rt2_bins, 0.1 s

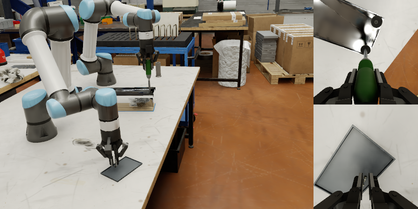R 538 -632 44, 1 0 -100, -97 -24 -1, 10. L 530 -37 271, 1 -1 -100, 87 50 1, 30. Camera 982 -1584 703, -24 89 -38, 97 24 -4

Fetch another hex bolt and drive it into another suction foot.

0 128 128 128 128 128 128 225 128 128 127 128 128 128 255
